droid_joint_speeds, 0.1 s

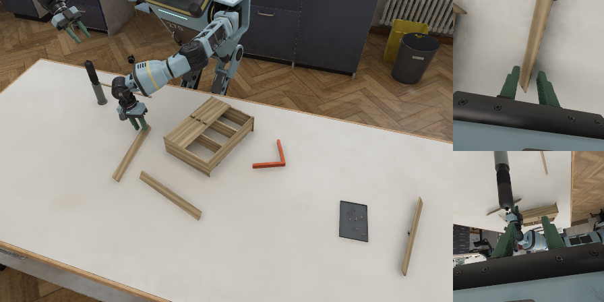R joints 128 58 -79 95 130 -78 129, 520 -218 302, 0 71 -71, -100 0 0, 44. L joints 122 13 -110 58 97 -84 -118, 628 151 47, -6 18 -98, 29 -94 -19, 30. Torso joints 355. Base. Camera 1303 1066 1107, -54 -38 -75, -55 83 -2

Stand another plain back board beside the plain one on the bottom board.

[0.00, 0.01, 0.00, 0.00, 0.00, 0.00, 0.00, 0.60, -0.07, -0.03, 0.00, -0.07, -0.04, 0.04, -0.03, 0.72, 0.000, 0.000, 0.000, 0.00]
